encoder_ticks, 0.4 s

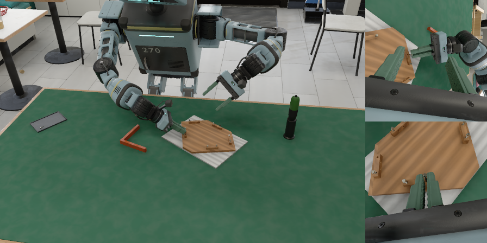R joints 102 -5 -83 48 117 -55 -74, 559 189 812, -17 76 -63, 95 29 10, 6. L joints 124 71 -90 93 -48 58 4, 575 317 984, 33 -72 -61, -26 -70 67, 69. Torso joints 355. Base. Camera 1769 449 1752, -79 -17 -59, -18 98 -4
3212,1991,1102,2593,3375,1418,1201,6,3458,2852,1027,3104,1497,2703,2097,69,355,0,0,2048

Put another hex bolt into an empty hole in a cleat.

3208,1988,1102,2585,3373,1418,1196,0,3458,2852,1027,3104,1497,2702,2097,69,355,0,0,2048
